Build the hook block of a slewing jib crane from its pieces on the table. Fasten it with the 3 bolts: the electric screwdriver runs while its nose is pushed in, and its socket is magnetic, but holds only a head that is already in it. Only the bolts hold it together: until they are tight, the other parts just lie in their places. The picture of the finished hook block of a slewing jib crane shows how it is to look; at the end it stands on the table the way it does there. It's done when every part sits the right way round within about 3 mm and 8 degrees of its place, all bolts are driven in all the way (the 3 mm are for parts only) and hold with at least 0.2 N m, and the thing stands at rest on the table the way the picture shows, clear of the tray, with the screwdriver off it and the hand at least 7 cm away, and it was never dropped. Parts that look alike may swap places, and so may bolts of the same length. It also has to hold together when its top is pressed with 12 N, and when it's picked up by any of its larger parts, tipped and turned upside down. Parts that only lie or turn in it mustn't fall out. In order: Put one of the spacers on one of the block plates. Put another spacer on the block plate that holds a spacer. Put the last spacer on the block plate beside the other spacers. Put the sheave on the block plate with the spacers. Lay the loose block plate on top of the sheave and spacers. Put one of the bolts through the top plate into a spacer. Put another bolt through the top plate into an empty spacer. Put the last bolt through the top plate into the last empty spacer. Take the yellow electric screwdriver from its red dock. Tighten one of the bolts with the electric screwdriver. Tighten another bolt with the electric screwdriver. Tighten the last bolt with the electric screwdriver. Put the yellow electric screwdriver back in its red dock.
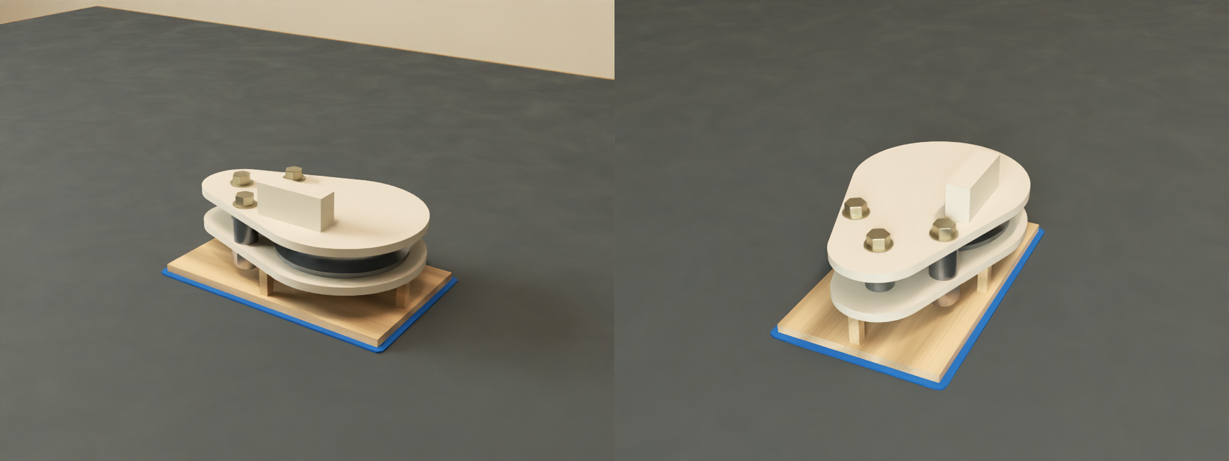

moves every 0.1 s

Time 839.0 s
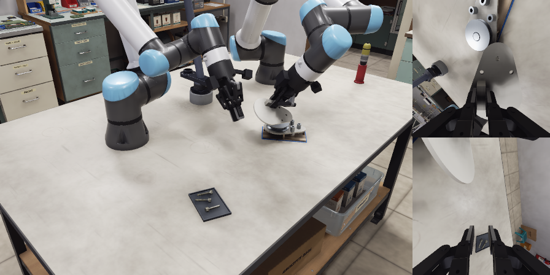C530 R521618484532582453536443426024 L553618511460581543508550414012

R491510475510512507503 L513508524486507493500
R490511475510513508500 L513508524485508492500
R490513475509513508495 L513508523486508491500
R490513475509513508500 L513508523486508491500
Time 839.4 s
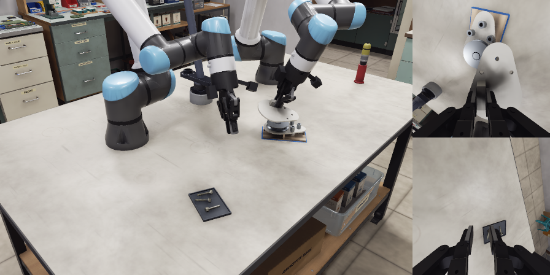C530 R517624473515591461526459413021 L558622521474592529503531405012

R490513476509512508500 L513509524486508491500
R490512476508512509500 L512511523487508490500
R490512475508512509500 L512512521488508490500
R490512475509512509500 L511513520488508490500
